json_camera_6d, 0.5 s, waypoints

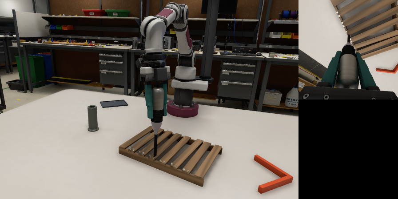R 24 41 653, 5 99 15, 89 -12 45, 36. Camera 428, 3 -95 -31
{"arm": {"position": [0.024, 0.041, 0.653], "rotation": [-0.457, -0.112, 0.882, 0.888, -0.117, 0.445], "gripper": 0.036}}

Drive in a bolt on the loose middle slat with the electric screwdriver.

{"arm": {"position": [0.021, 0.044, 0.653], "rotation": [-0.457, -0.112, 0.882, 0.888, -0.116, 0.445], "gripper": 0.026}}
